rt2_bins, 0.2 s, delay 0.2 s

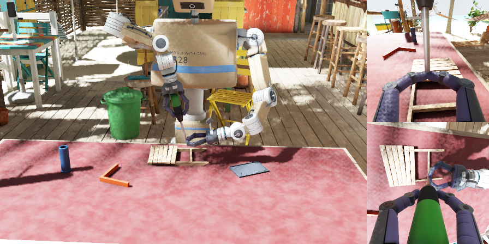R 350 -55 229, 2 24 -97, 1 97 24, 28, tips 0 -22 145, 0 23 146. L 350 -24 95, 0 -97 -25, -100 -1 0, 0, tips 0 6 130, 0 -7 131. Base. Camera 1936 50 828, -93 -5 -37, -5 100 0

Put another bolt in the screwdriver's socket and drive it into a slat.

0 128 128 130 128 128 128 229 128 128 128 128 128 128 128 128 128 128 128 128 255 128 127 127 128 129 127 128 128 128
